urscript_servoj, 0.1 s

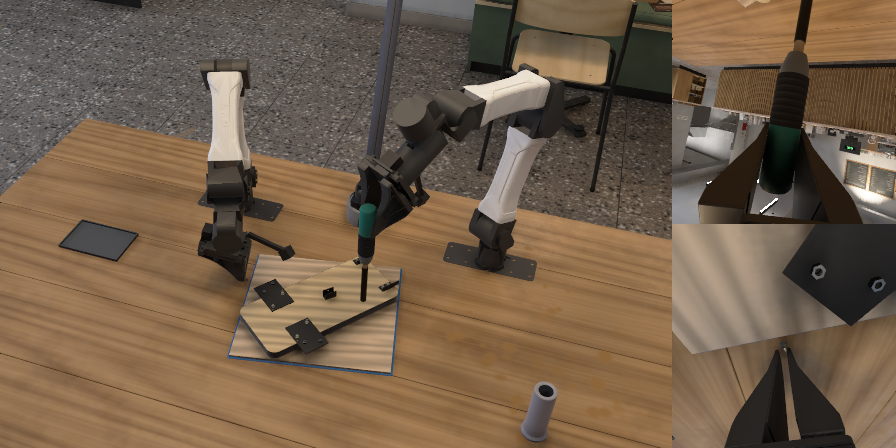R joints 22 3 126 54 100 102, 295 -191 13, 2 -18 -98, 98 17 -1, 8. L joints 33 -17 99 39 91 0, 367 102 288, 72 -46 -52, 54 84 0, 30. Camera 1355 363 1150, -73 -24 -64, -32 95 1
servoj([0.3853, 0.0471, 2.1987, 0.9433, 1.7444, 1.7859]) # right
rq_move(228) # right
servoj([0.5756, -0.2903, 1.7220, 0.6806, 1.5797, 0.0019]) # left
rq_move(154) # left

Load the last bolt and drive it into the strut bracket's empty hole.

servoj([0.3870, 0.0484, 2.1971, 0.9433, 1.7475, 1.7779]) # right
rq_move(226) # right
rq_move(188) # left
